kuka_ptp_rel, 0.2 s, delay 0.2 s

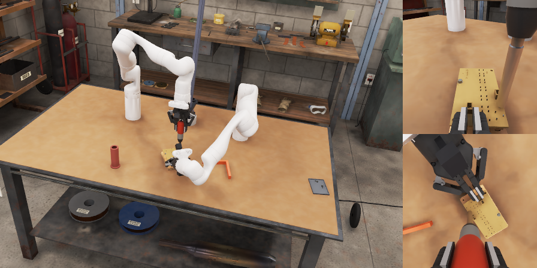R joints 20 49 -61 71 42 82 104, 428 70 217, -1 0 -100, 0 -100 0, 34. L joints -5 85 -46 48 -4 97 124, 484 59 58, -74 -52 -42, -57 82 0, 6. Camera 1915 461 1125, -84 -16 -52, -23 97 8

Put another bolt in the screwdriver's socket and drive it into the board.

R: PTP_REL {A1 0.00, A2 0.10, A3 0.06, A4 0.14, A5 0.07, A6 -0.19, A7 -0.06}
R: GRIP(0.4)
L: GRIP(8.0)
